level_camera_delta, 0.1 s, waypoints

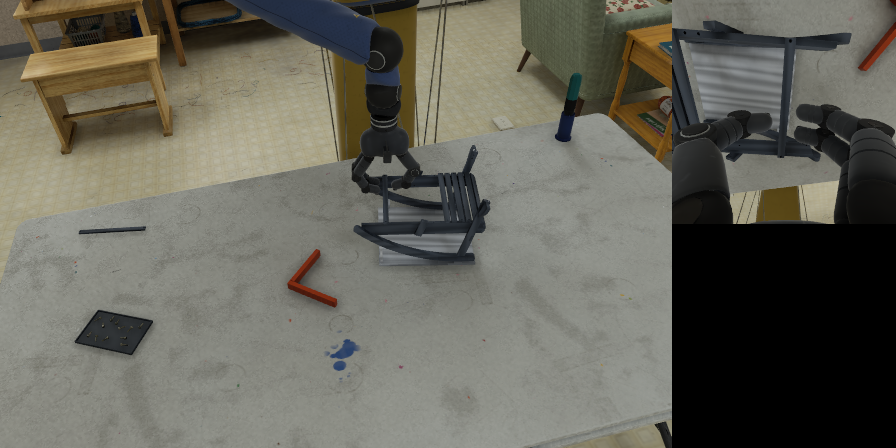R 60 881 1113, 1 100 -1, -100 1 4, 27, tips 0 -26 159, 15 23 160, -15 24 160. Base. Camera 1038, -5 66 75, 100 7 0

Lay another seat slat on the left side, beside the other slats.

R500504500500500500499t500500500i500500500m500500500 B500500500
